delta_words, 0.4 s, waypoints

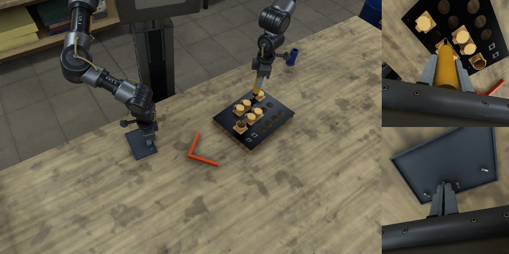R -153 1031 693, 0 100 -1, -32 1 95, 2. L 307 853 881, 0 100 0, -12 0 -99, 30. Base. Camera 1047, 2 80 60, 100 -3 0

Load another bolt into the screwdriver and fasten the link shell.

R right 6 up 36 away 1 tipnear 1 ccw 4 tipright 2 close 1 L down 6 tipaway 0 close 30 B500500500
